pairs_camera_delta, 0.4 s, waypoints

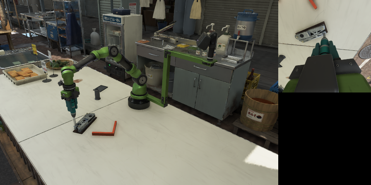R -388 90 1199, -2 89 45, -47 39 -79, 31. Camera 785, 1 -89 -45

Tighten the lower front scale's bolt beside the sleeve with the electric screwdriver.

position x=+1 y=-6 z=-3 rotation rx=-0.1 ry=-0.1 rz=+0.1 grip=-31
